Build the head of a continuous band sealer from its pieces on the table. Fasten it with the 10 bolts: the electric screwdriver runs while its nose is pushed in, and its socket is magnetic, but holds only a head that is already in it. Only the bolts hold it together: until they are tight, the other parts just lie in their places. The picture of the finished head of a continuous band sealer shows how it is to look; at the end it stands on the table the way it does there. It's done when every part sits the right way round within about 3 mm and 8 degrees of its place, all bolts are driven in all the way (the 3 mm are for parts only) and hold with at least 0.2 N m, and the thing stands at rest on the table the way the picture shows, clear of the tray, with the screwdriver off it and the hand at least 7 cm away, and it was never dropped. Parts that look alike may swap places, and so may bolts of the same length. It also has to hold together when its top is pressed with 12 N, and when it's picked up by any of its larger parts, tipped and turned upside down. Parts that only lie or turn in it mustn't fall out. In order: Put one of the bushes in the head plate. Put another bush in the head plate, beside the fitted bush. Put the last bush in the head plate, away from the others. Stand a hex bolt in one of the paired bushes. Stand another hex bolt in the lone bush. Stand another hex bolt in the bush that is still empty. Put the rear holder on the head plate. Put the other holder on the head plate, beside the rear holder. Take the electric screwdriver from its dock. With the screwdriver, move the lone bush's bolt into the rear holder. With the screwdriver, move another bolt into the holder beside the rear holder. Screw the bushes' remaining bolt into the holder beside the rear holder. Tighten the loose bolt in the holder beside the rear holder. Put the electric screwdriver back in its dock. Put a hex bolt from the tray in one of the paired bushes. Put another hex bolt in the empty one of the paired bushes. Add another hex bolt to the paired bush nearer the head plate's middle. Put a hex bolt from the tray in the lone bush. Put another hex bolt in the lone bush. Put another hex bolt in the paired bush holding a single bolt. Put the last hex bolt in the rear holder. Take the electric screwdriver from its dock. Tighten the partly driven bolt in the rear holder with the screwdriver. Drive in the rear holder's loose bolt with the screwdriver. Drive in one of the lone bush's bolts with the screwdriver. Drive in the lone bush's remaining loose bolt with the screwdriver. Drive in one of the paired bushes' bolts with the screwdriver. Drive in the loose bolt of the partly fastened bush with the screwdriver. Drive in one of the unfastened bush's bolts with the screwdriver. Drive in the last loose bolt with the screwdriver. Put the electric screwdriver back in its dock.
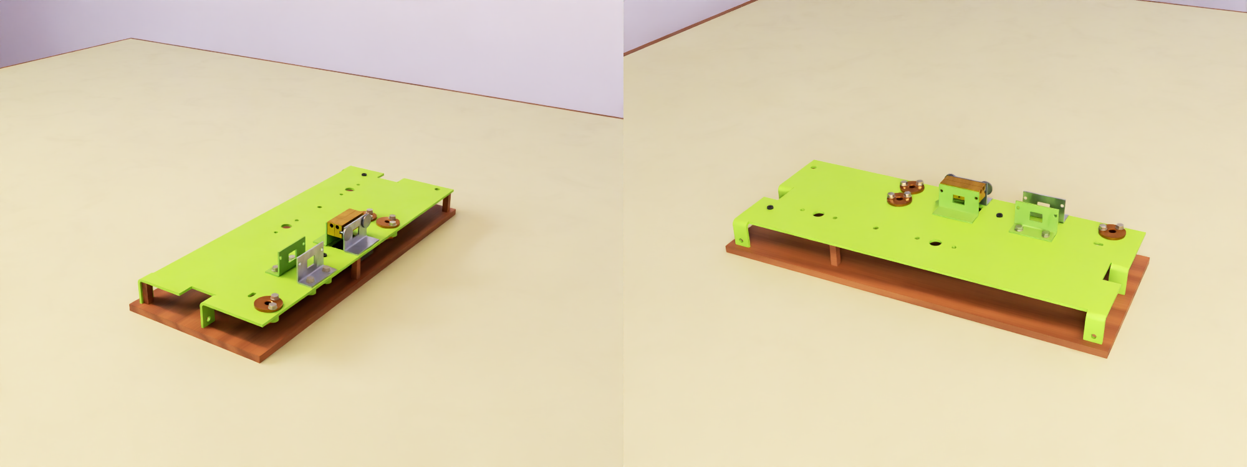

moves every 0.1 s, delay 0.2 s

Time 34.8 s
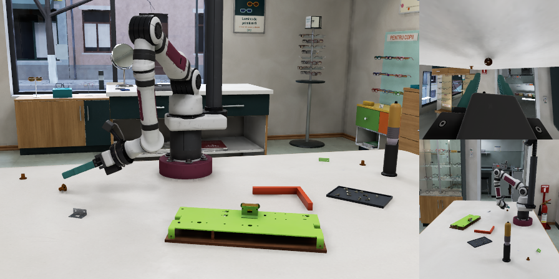C511 R405583532409540511483490402041

hold
hold
R500500500
hold
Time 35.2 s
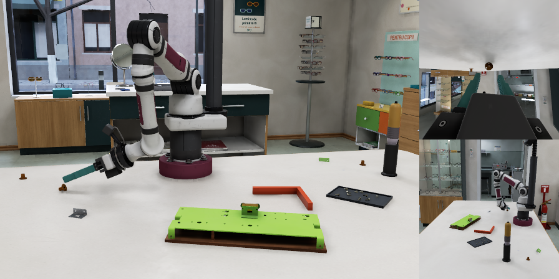C511 R405585532409540511484489402041

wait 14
R500501500501500500492
R498503500503498499500
R497505501505497499500
R496508501506497499500
R496509501506497499500
R495509500505498499500
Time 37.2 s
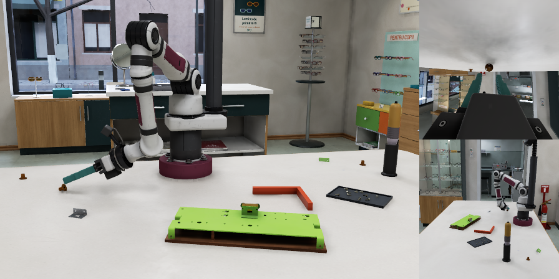C511 R404587532409541511486494401033

R494508500503499499500
R495507501
R496505501500499500500
R497503500
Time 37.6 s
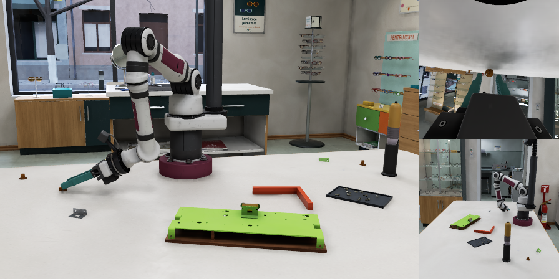C511 R402590532409541511488501401033

R498503500
R499502500
R499502500
hold
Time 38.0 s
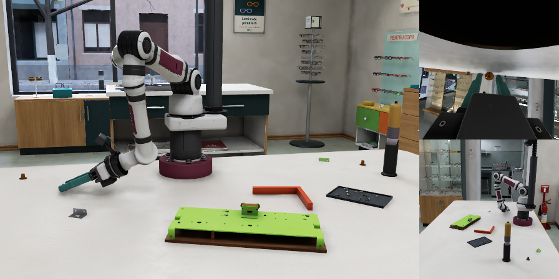C511 R401592532409541510489500401033

R499501499
R499500499500500500468
hold
hold
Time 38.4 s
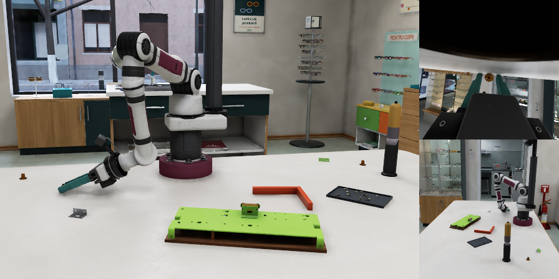C511 R400592532409541510489500401033

hold
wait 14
R500499500
R501498501
R501496500
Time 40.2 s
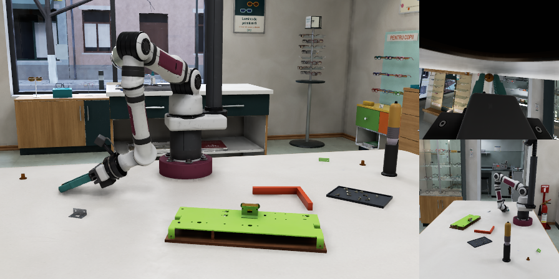C511 R400592532409541510489500401021

R501494500501500500500
R501490498502499500500
R503485495502499501500
R510484486506497502500
